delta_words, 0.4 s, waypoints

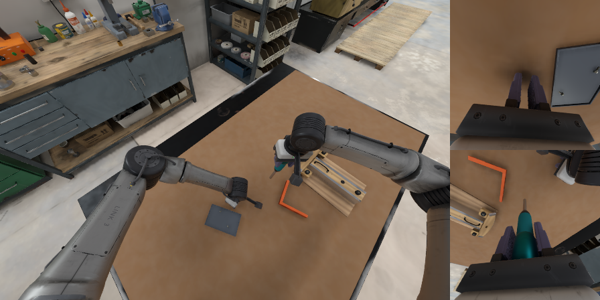R 205 477 232, -1 100 3, -100 -1 -1, 34. L 49 740 158, 0 100 0, -61 0 -80, 15. Base. Head 0 60. Camera 766, 0 87 50, 100 0 0

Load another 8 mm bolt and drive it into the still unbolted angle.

R up 1 tipaway 0 close 34 L left 9 up 1 away 4 ccw 31 B500500500
